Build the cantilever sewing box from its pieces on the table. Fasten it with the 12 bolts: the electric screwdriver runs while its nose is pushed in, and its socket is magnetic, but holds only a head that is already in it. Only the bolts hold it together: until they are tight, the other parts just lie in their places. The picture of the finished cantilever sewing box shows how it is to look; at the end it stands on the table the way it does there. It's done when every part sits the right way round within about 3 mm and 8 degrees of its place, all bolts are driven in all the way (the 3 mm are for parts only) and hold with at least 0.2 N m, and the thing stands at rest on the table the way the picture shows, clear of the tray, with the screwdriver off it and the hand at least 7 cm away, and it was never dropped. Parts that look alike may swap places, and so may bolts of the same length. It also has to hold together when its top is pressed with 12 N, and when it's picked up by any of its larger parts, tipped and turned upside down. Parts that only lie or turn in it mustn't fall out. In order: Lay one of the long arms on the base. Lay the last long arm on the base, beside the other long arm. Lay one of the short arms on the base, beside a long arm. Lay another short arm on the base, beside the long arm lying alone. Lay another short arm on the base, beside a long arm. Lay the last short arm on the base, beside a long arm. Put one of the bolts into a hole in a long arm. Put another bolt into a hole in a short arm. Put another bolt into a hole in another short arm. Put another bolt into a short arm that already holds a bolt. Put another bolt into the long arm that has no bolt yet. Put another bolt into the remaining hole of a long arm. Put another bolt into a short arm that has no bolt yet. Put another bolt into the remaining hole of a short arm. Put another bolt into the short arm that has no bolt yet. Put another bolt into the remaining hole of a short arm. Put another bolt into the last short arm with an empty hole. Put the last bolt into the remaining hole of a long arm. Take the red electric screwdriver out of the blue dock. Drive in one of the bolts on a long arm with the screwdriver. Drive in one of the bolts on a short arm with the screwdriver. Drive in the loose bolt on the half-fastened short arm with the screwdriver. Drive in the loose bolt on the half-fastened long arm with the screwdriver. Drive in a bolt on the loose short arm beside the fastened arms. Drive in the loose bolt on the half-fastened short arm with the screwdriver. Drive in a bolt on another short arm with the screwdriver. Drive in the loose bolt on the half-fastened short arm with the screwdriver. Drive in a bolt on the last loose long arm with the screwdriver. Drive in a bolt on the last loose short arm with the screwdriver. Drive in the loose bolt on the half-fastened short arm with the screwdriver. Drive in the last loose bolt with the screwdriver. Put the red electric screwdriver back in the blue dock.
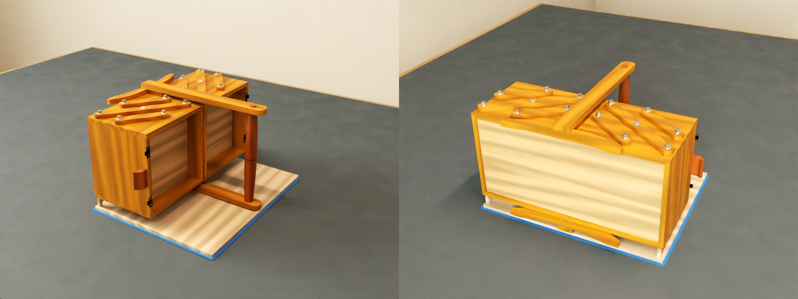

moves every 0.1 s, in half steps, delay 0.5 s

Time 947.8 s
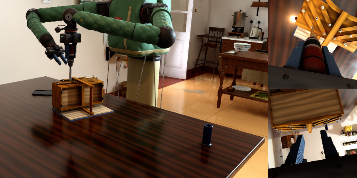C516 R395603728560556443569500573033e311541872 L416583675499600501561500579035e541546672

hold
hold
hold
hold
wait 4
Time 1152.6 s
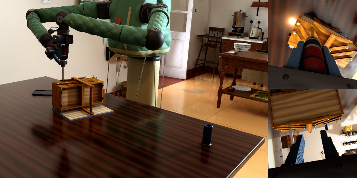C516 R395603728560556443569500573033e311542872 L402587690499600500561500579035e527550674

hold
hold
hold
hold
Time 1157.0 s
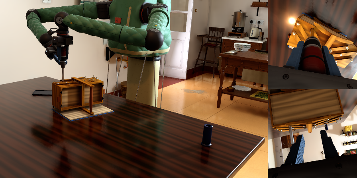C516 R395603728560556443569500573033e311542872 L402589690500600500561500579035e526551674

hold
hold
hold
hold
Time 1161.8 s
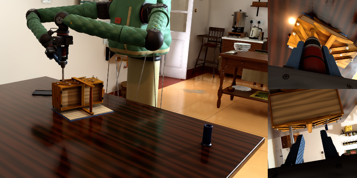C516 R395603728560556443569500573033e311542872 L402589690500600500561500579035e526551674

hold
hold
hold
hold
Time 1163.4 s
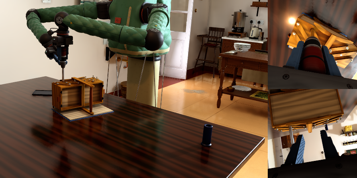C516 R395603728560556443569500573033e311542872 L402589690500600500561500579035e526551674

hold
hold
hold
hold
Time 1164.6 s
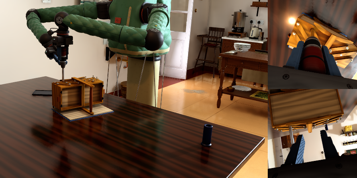C516 R395603728560556443569500573033e311542872 L402589690500600500561500579035e526551674

hold
hold
hold
hold
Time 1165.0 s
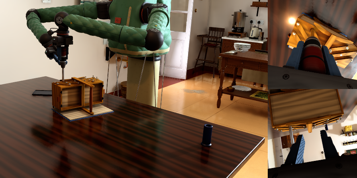C516 R395603728560556443569500573033e311542872 L402589690500600500561500579035e526551674

hold
hold
hold
hold
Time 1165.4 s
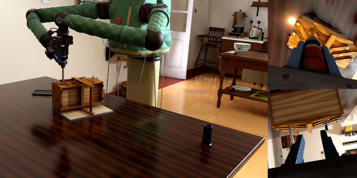C516 R395603728560556443569500573033e311542872 L402589690500600500561500579035e526551674

hold
hold
hold
hold
hold
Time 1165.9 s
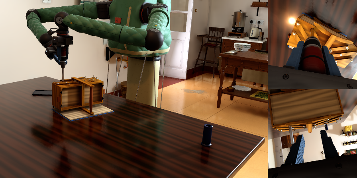C516 R395603728560556443569500573033e311542872 L402589690500600500561500579035e526551674

hold
hold
hold
hold
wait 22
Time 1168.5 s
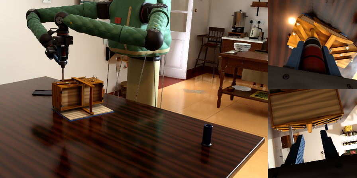C516 R395603728560556443569500573033e311542872 L402589690500600500561500579035e526551674

hold
hold
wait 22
L504500500
L504486502e492494501
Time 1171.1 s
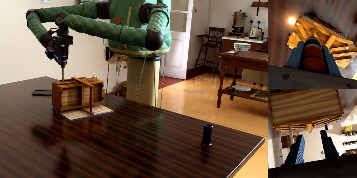C516 R395603728560556443569500573033e311542872 L402589690500600500561500579035e526551674

L508472501
L532466502
L559466503
L571476502
L568486500
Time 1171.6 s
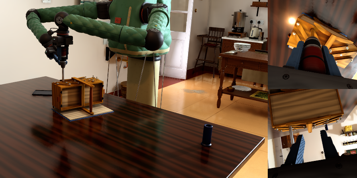C516 R395603728560556443569500573033e311542872 L402589690500600500561500579035e526551674

L554494497
L538498499e526498499
L520498502
hold
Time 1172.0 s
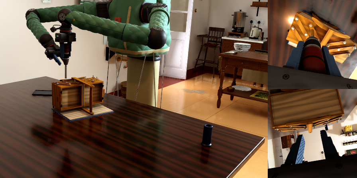C516 R394603728560556443569500573033e311541872 L408584690500600500561500579035e532548673

hold
hold
hold
hold
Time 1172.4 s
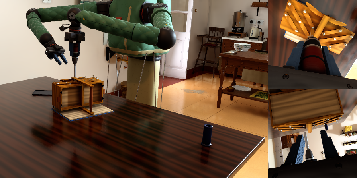C516 R395603728560556443569500573033e311541872 L419583690499600500561500579035e543548672

hold
hold
hold
hold
hold
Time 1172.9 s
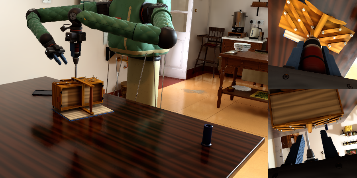C516 R395603728560556443569500573033e311541872 L420583690500600500561500579035e544547672

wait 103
L500500502
L495506505
L493508505
L496506502
L500504502
L504502502
L504500502
L504500502
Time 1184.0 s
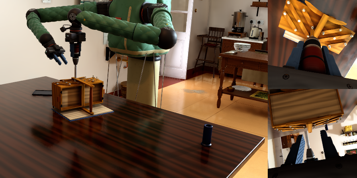C516 R395603728560556443569500573033e311542872 L419584690500600500561500579035e543548672

hold
L502498502
L500498502
hold
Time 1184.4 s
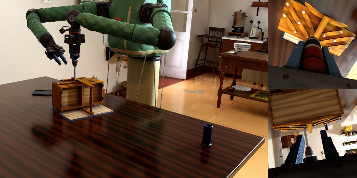C516 R395603728560556443569500573033e311542872 L419586690500600500561500579035e542549673

L502496504
hold
L504498502
hold
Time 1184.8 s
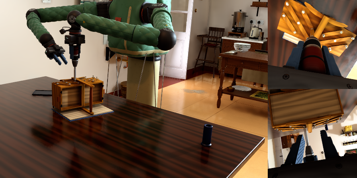C516 R395603728560556443569500573033e311542872 L419586691499600501561500579035e543549673

L502500502
hold
hold
L502500500
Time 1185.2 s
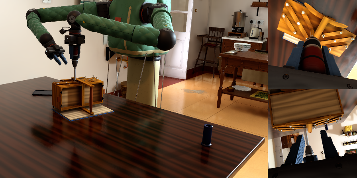C516 R395603728560556443569500573033e311542872 L418587691499600500561500579035e542549673

hold
hold
hold
hold
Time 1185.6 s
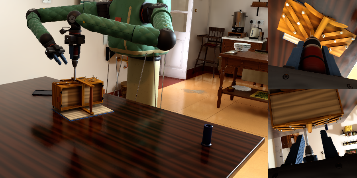C516 R395603728560556443569500573033e311542872 L418587691499600500561501579035e542549673

hold
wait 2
L502502502
hold
L502504502
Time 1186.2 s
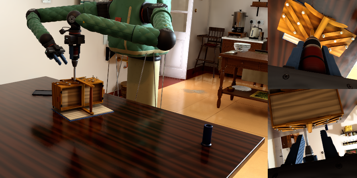C516 R395603728560556443569500573033e311542872 L418587691499600500561500579035e542550673

hold
L504504502
hold
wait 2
L504504502
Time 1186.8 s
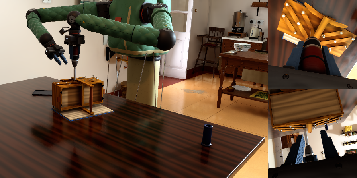C516 R395603728560556443569500573033e311542872 L418587691500600500561500579035e542550673

hold
hold
L502502504
hold
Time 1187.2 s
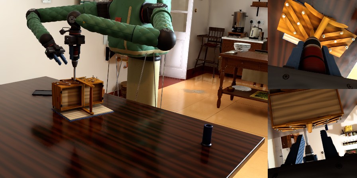C516 R395603728560556443569500573033e311542872 L418587691499600500561500579035e542550673

L500504502
hold
hold
hold
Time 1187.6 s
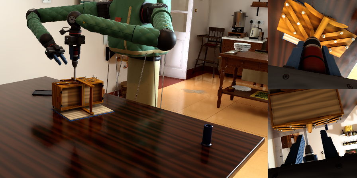C516 R395603728560556443569500573033e311542872 L419587691499600500561500579035e543550673

L504504502
hold
hold
hold
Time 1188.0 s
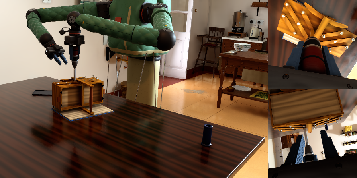C516 R395603728560556443569500573033e311542872 L418587691500600500561500579035e542550673

hold
hold
hold
L504504502
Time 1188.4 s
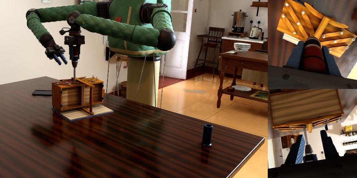C516 R395603728560556443569500573033e311542872 L418588691499600500561500579035e542550673

hold
hold
hold
hold
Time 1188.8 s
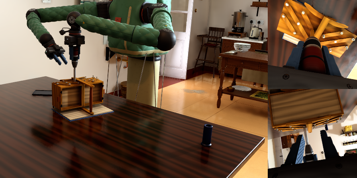C516 R395603728560556443569500573033e311542872 L418588691499600500561500579035e542550673

hold
L502504502
hold
hold
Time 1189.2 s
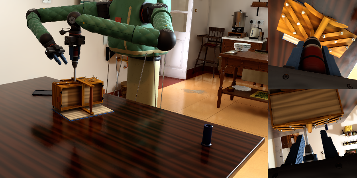C516 R395603728560556443569500573033e311542872 L418588691499600500561500579035e542550673

hold
hold
hold
hold
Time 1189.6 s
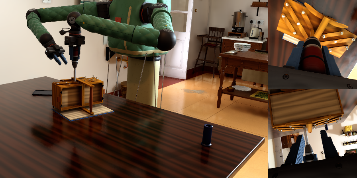C516 R395603728560556443569500573033e311542872 L418588691499600500561500579035e542550673

hold
L502504502
hold
hold
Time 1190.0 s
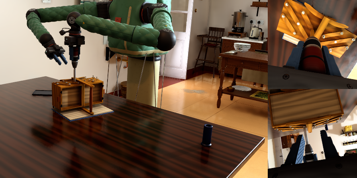C516 R395603728560556443569500573033e311542872 L418588691499600500561500579035e542550673

hold
L504504500
hold
hold
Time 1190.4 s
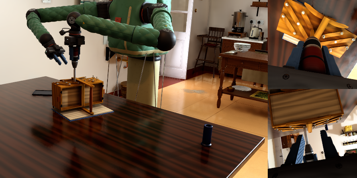C516 R395603728560556443569500573033e311542872 L418588691499600500561500579035e542550673

L504504502
hold
hold
hold
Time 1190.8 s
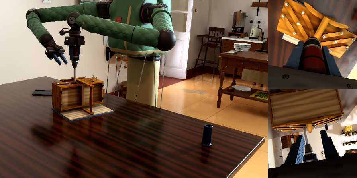C516 R395603728560556443569500573033e311542872 L418588691500600500561500579035e542550673

hold
hold
hold
hold
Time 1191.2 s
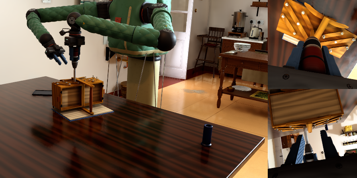C516 R395603728560556443569500573033e311542872 L418589691499600500561500579035e543551673

hold
hold
hold
hold
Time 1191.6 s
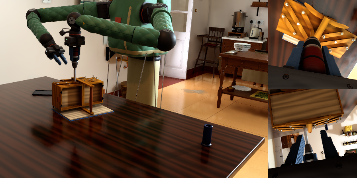C516 R395603728560556443569500573033e311542872 L418589691499600500561500580035e543551673

hold
hold
hold
hold
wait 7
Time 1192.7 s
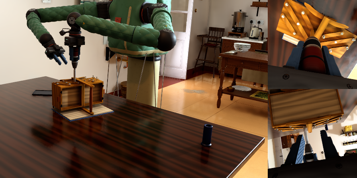C516 R395603728560556443569500573033e311542872 L418589691499600500561500579035e543551673

hold
hold
hold
hold
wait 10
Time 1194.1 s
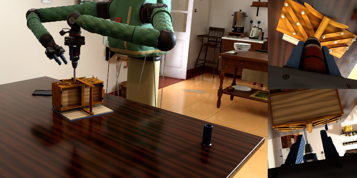C516 R395603728560556443569500573033e311542872 L418589691499600500561500579035e543551673

hold
hold
hold
hold
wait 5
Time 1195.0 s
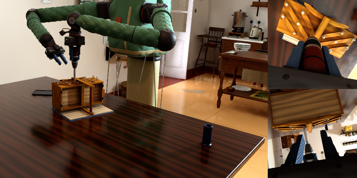C516 R395603728560556443569500573033e311542872 L418589691499600500561500579035e543551673

hold
hold
hold
hold
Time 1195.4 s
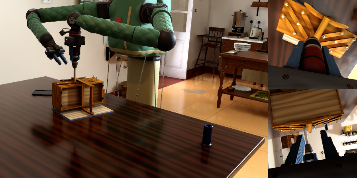C516 R395603728560556443569500573033e311542872 L418589691499600500561500579035e543551673

hold
hold
hold
hold
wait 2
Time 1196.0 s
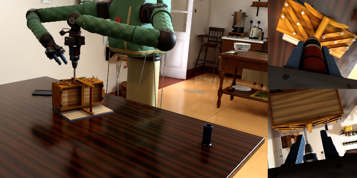C516 R395603728560556443569500573033e311542872 L418589691499600500561500579035e543551673

hold
hold
hold
hold
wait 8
